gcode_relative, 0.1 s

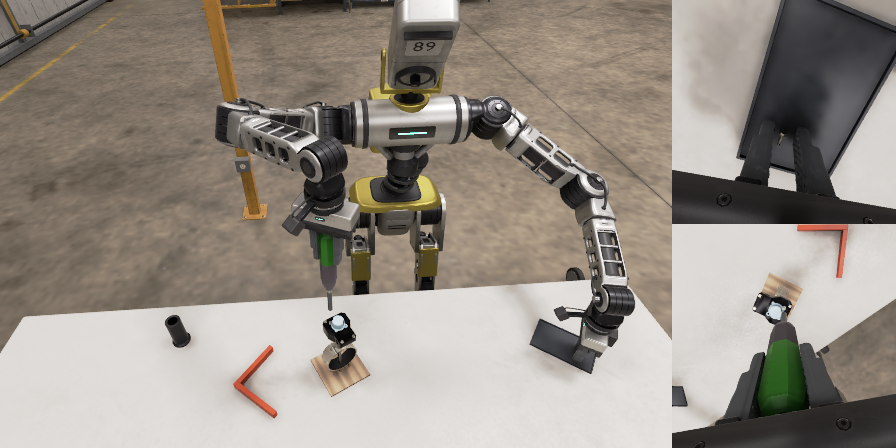R 484 -231 404, 1 -1 -100, -42 -91 0, 30. L 498 394 16, 0 0 -100, -84 54 0, 20. Base. Camera 1019 -227 944, -76 2 -65, 5 100 -3

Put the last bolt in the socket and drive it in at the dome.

T1 G91 G1 X0.0 Y0.0 Z0.0 A0.0 B0.0 C0.0 S0.9
T2 G91 G1 X0.0 Y0.0 Z0.0 A0.0 B0.0 C0.0 S20.9
